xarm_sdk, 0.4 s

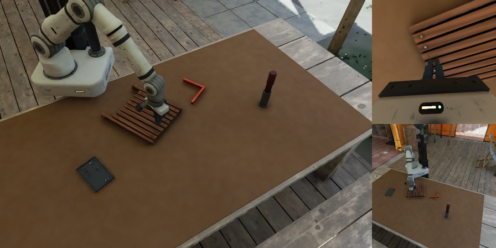R 303 505 826, -1 0 -100, -69 -72 1, 6. Base. Camera 1133 662 1849, -62 -2 -78, -4 100 1
arm.set_servo_cartesian([302.7, 505.1, 825.7, 179.5, 0.1, -43.7])
arm.set_gripper_position(47)
base.move(0.0, 0.0, 0.0)

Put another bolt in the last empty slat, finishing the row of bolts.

arm.set_servo_cartesian([232.2, 555.5, 833.5, 179.5, -14.0, -44.1])
arm.set_gripper_position(1)
base.move(0.1, 0.0, 0.0)
